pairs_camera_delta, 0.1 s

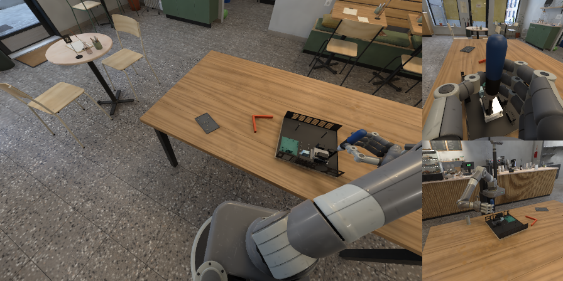R 605 13 698, -70 -47 54, 70 -60 38, 25, tips 0 -24 175, 30 24 177, 0 25 177, -30 24 178. Base. Head 12 56. Camera 787, 0 -56 -83

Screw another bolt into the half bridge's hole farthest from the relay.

position x=+0 y=+0 z=+0 rotation rx=-0.1 ry=+0.0 rz=+0.0 grip=-15 thumb thumb_x=+0 thumb_y=+23 thumb_z=-9 index index_x=+0 index_y=-11 index_z=-4 middle middle_x=+0 middle_y=-12 middle_z=-4 ring ring_x=+0 ring_y=-15 ring_z=-5 | base forward=+0 left=+0 turn_left=+0.0
